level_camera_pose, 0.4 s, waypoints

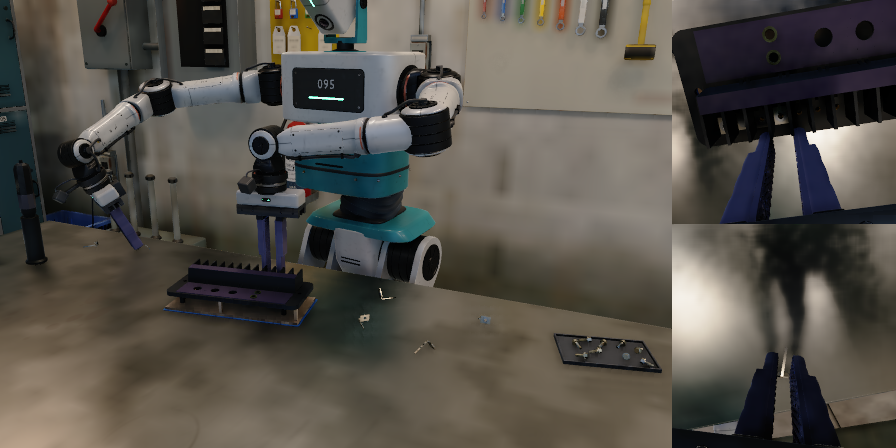R -501 469 1368, 35 91 23, -55 0 84, 13. L -127 436 1105, 1 100 0, -96 0 27, 20. Base. Camera 495, 0 29 96, 100 0 0
R375617592535591523445500584013 L468609526501600500404500527020 B500500500

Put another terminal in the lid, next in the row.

R376619592535591523445500584013
